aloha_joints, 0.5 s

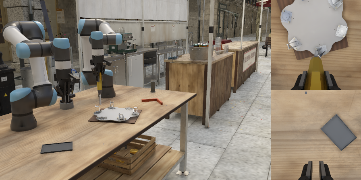R joints -23 -19 122 104 90 -23, 429 -430 232, 0 0 -100, 0 -100 0, 12. L joints 43 0 103 103 90 47, 320 -5 255, 0 1 -100, 7 -100 -1, 29. Camera 1423 -1412 576, -49 84 -23, 86 50 -2
[0.754, 0.004, 1.804, 1.799, 1.579, 0.825, 0.34, -0.396, -0.324, 2.136, 1.812, 1.573, -0.393, 0.14]

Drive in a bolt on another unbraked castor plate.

[0.756, 0.016, 1.836, 1.842, 1.579, 0.826, 0.18, -0.395, -0.324, 2.136, 1.812, 1.574, -0.393, 0.14]
